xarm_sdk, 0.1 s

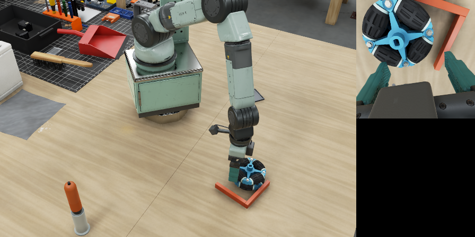R 440 136 74, 0 0 -100, 85 -53 0, 94. Camera 1254 -290 1082, -72 20 -66, 27 96 0
arm.set_servo_cartesian([440.2, 135.7, 73.8, -180.0, 0.0, 58.2])
arm.set_gripper_position(850)

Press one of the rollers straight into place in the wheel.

arm.set_servo_cartesian([440.5, 136.3, 72.5, -180.0, 0.0, 58.2])
